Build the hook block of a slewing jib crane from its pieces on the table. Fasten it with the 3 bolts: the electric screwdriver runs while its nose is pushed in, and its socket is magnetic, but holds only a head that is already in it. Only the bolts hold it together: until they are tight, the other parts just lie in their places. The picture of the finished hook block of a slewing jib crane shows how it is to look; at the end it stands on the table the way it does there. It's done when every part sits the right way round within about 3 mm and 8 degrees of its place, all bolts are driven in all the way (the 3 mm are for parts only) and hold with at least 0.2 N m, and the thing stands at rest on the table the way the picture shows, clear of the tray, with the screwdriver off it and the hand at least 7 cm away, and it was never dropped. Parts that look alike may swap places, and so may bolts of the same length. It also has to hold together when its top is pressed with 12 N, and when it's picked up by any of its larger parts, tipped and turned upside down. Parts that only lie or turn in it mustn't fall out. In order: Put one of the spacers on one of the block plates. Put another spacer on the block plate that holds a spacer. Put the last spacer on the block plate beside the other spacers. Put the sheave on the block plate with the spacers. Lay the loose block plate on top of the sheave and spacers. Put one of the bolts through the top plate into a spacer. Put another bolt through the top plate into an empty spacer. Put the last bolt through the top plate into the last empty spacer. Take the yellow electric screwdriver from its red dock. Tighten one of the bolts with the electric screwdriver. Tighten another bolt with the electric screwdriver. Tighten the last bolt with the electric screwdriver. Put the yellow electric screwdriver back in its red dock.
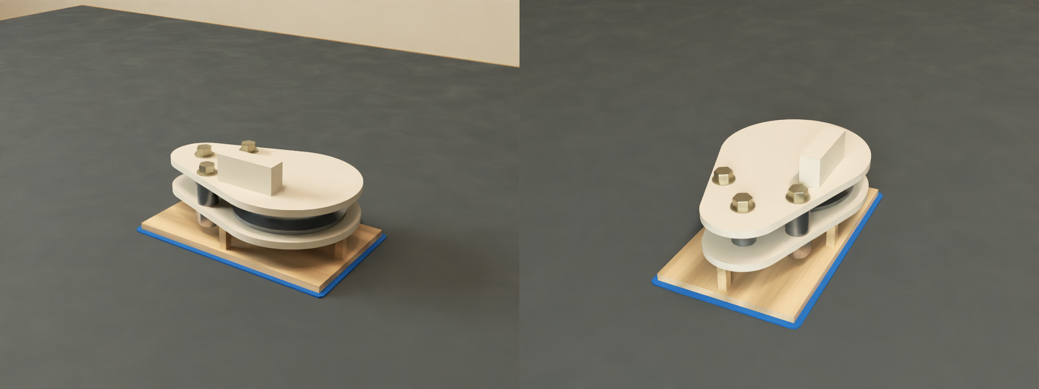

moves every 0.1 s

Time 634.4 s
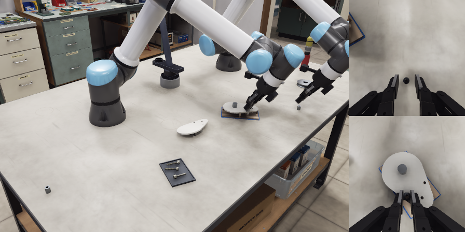C530 R575646524465587534569500572014 L635646541465587536571499571032

R500500500500500500508
hold
hold
hold
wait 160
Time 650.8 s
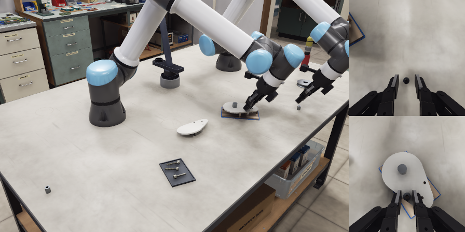C530 R575646524465587534569500572022 L635646541465587536571499571032

L500502500
L501505498
L501508498
L500511500
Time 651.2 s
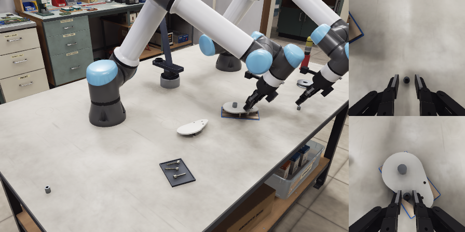C530 R575646524465587534569500572022 L635648540465586536571499571032

L500513501
L500512500
L500509499
L500506499
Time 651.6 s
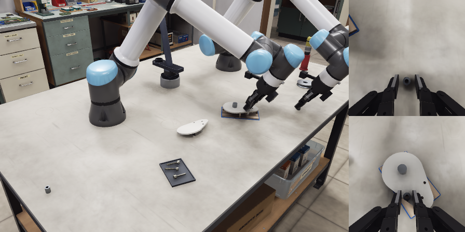C530 R575646524465587534569500572022 L635653540465586536571499571032

L500503500
L500501500
hold
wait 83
L500500500500500500468
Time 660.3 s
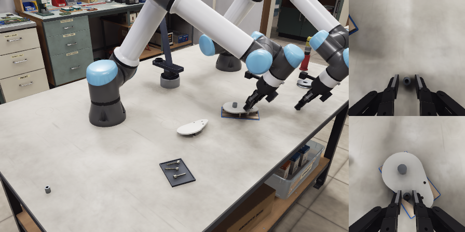C530 R575646524465587534569500572022 L635653540465587536571499571032

hold
hold
hold
R499498500 L499498500
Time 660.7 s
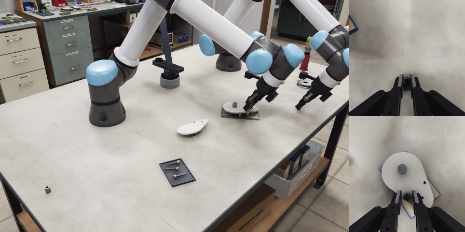C530 R575646524465587534569500572022 L635653540465587536571499571013

R498492500 L498491500
R494486497 L493485499
R484486489 L481481498
R473488482 L468481497
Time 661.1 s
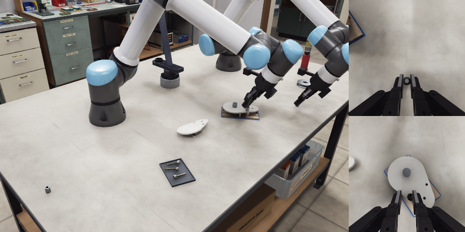C530 R571642522465587534569500572022 L631648540465587536571500571013

R464492477 L458483497
R460496473 L452487497
R459499471 L450490497
R459499472 L450492497
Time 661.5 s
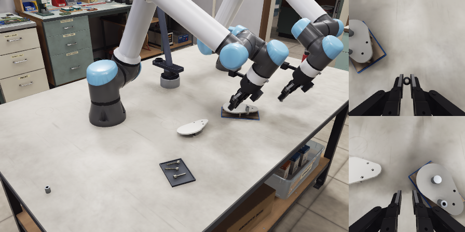C530 R555640511466587534569499572022 L611642539466587536571499571013

R459499472 L450493497
R459500472500500501504 L449494497
R460500473 L452496497
R459499473 L456499498
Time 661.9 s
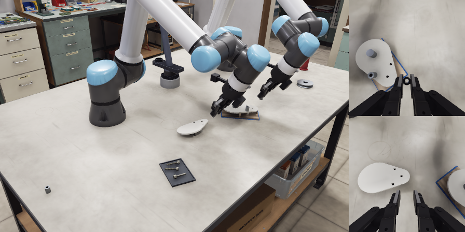C530 R536640498466587535570499572025 L588639537466587536571499571013

R459499473 L465503498
R458499472 L475507499
R457500471 L485511500
R458500472 L495510500
